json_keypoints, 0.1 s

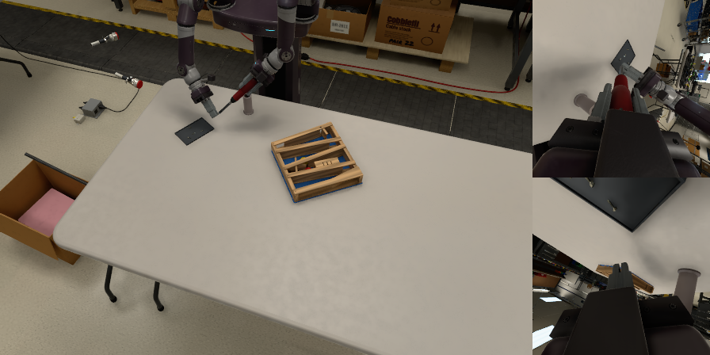R 486 -83 84, 39 64 -66, -86 1 -50, 2. L 423 49 203, 37 -65 -66, 0 -71 70, 35. Base. Camera 1702 611 1372, -58 -23 -78, -31 95 -4
{"right": {"points": [439.0, -159.6, 163.4, 495.6, -83.3, 89.2, 476.1, -83.1, 77.9]}, "left": {"points": [378.1, 126.7, 282.5, 422.9, 29.2, 222.2, 423.0, 68.2, 184.0]}, "base": [0.0, 0.0, 0.000]}

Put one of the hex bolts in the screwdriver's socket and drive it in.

{"right": {"points": [439.2, -158.9, 165.2, 496.8, -82.2, 91.9, 475.0, -82.0, 79.3]}, "left": {"points": [378.2, 127.0, 283.1, 423.0, 32.9, 219.5, 423.2, 64.7, 188.3]}}
